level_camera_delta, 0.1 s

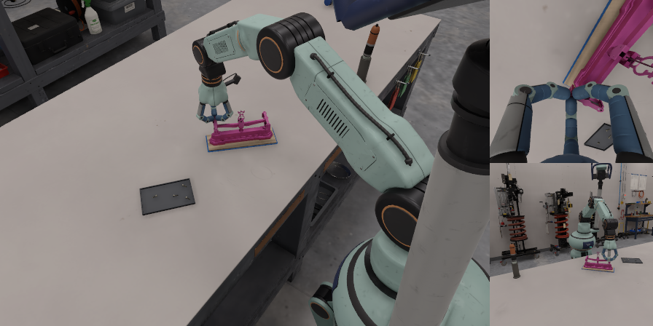R -100 758 914, -2 100 6, 14 6 -99, 6, tips 0 -11 131, 9 5 132, -10 5 132. Base. Camera 836, 0 73 69, 100 1 0

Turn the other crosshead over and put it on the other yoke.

R500500500500500500501t500499500i501500500m499500500 B500500500
